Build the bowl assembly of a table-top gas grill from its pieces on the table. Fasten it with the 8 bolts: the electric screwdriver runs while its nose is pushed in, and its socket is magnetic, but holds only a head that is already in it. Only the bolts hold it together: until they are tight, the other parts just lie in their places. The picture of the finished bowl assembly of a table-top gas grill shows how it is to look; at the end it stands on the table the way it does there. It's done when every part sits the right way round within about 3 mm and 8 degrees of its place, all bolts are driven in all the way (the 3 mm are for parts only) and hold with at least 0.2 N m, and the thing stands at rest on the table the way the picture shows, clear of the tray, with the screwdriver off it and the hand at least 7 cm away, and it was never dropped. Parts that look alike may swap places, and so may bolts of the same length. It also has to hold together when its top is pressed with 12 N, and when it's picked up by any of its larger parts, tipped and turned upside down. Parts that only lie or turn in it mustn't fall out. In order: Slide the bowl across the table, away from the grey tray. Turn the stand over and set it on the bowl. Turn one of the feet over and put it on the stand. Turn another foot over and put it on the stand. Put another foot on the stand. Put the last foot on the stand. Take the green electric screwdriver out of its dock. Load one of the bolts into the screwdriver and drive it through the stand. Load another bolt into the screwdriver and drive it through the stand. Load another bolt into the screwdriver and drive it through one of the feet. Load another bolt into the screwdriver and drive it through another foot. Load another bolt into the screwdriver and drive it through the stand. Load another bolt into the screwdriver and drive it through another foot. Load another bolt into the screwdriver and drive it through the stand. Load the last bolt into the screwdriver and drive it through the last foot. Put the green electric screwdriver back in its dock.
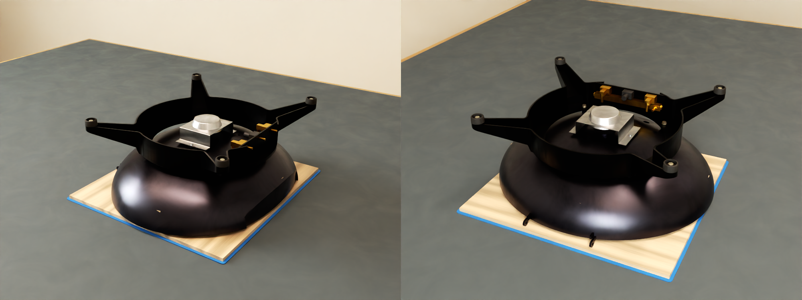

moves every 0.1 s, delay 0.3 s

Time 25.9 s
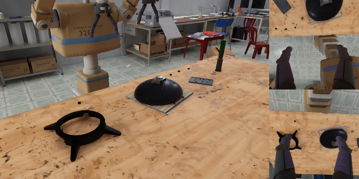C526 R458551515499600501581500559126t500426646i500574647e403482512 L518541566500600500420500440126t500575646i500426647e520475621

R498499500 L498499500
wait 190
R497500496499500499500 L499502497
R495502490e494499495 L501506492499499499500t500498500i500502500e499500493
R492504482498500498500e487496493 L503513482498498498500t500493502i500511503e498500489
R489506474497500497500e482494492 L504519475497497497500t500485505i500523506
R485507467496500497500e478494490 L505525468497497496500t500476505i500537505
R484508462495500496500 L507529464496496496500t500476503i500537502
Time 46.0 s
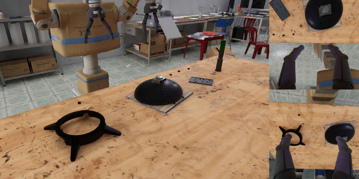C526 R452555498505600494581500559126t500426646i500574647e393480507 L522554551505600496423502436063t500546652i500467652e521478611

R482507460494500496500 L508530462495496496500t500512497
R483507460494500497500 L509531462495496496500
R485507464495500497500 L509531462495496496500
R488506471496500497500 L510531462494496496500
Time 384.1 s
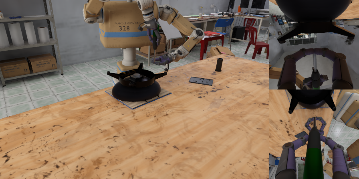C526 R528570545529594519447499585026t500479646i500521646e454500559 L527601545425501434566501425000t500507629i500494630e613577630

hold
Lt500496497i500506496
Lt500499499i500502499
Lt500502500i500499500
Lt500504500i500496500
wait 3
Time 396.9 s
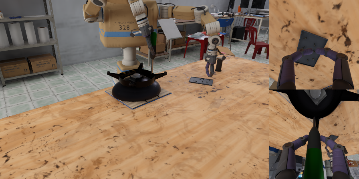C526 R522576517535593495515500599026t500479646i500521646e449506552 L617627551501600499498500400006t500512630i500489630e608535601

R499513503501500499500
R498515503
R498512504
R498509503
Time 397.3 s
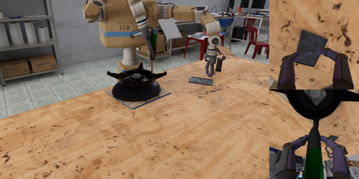C526 R522579517535593495515500599026t500479646i500521646e449507551 L617627551501600499498499400006t500512630i500489630e608535601

R499505502
R498503501
R498501502
R498500502
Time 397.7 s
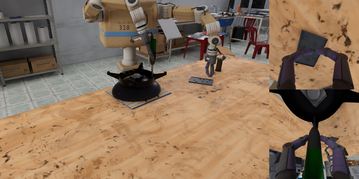C526 R522585518536593495515499599026t500479646i500521646e448511550 L617627551501600500498500400006t500512630i500489630e608535601

R498500502
hold
Ri500461479
hold
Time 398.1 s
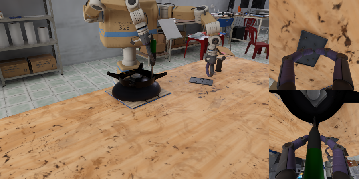C526 R522586518536593495515499599026t500479646i500521646e448512549 L617627551501600499498499400006t500512630i500489630e608535601

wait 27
R499499501
R499498501
R499497501
R498496501
R498496500
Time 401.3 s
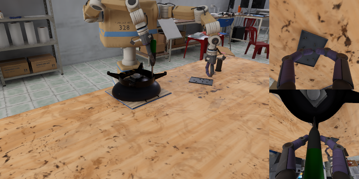C526 R522586518536593495515499599026t500479646i500521646e448512549 L617627551501600499498500400006t500512630i500489630e608535601

R498496498
R498496498
hold
hold
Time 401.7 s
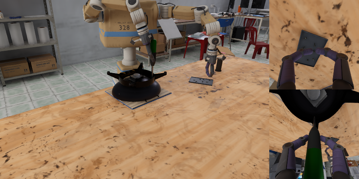C526 R522586518536593496515499599026t500479646i500521646e448511549 L617627551501600500498500400006t500512630i500489630e608535601

R498498501
hold
hold
hold
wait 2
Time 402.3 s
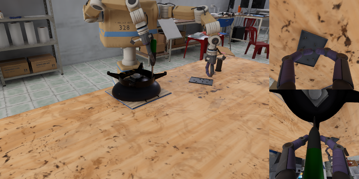C526 R522585517536593495515499599026t500479646i500521646e449511550 L617627551501600499498500400006t500512630i500489630e608535601

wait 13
R497498501
R497499501
R498500501
R498501501
R498500501
hold
hold
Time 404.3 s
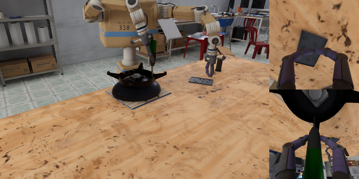C526 R522586517536593495515499599026t500479646i500521646e448512549 L617627551501600499498500400006t500512630i500489630e608535601

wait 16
R498499501
R498500501
R498501501
R498501501
R498501501
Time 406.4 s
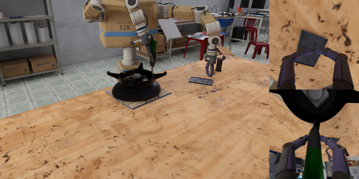C526 R522587517536593495515499599026t500479646i500521646e448512549 L617627551501600499498499400006t500512630i500489630e608535601

hold
hold
hold
hold
hold
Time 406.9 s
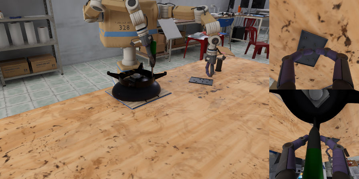C526 R522588516536593495515499599026t500479646i500521646e449513549 L617627551501600499498499400006t500512630i500489630e608535601

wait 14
R498499501
R498497501
R498496501
hold
hold
hold
R498498501
R498499501
hold
R499500502
hold
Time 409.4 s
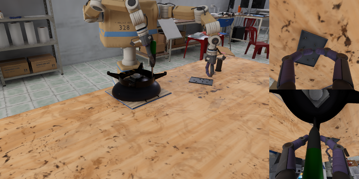C526 R522587516536593496515499599026t500479646i500521646e448513549 L617627551501600499498499400006t500512630i500489630e608535601

hold
R498500501
L498498501
hold
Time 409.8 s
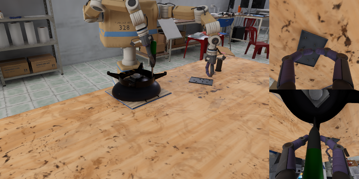C526 R522588516536593495515499599026t500479646i500521646e449513549 L617627551501600499498499400006t500512630i500489630e608535601

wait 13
Ri500462479
hold
R498501501
R498502501
R498503501i500462480
R498503502
R498503502
hold
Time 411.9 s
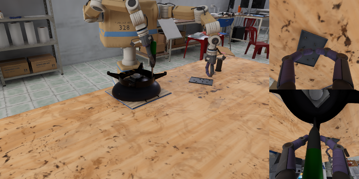C526 R522588516536593495515499599026t500479646i500521645e449513549 L617626551501600499498499400006t500512630i500489630e608535601

R498503501
hold
hold
hold
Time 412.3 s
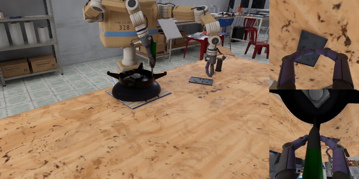C526 R522588516536593495515499599026t500479646i500521645e449513549 L617626551501600499498499400006t500512630i500489630e607535601

R498503502t500527487
hold
R497503502
R496503502
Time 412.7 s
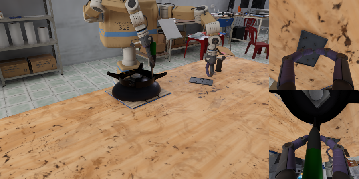C526 R522589516536593495515499599026t500479646i500521645e449514549 L617626551501600499498500400006t500512630i500489630e607535601

R495503502
R495503502
R495503502
R495503502
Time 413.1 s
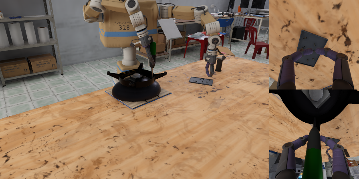C526 R522589516536593495515499599026t500479645i500521645e448514548 L617626551501600499498499400006t500512630i500489630e607535601

R494503502
R494503502
hold
hold
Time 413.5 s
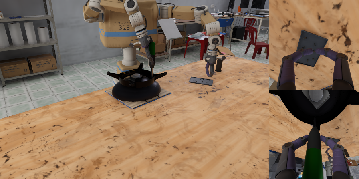C526 R521589516537593495515499599026t500479645i500521645e447514548 L617627551501600499498500400006t500512630i500489630e607535601

hold
hold
hold
hold
